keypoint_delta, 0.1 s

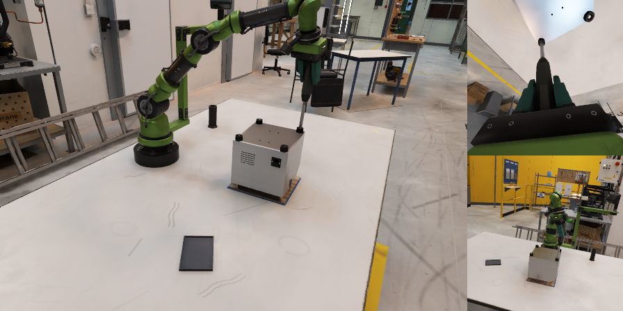R 247 205 977, 24 94 26, -73 0 68, 33. Camera 563, 2 45 90, 100 -5 0

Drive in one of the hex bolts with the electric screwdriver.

R500500500476499522524499478
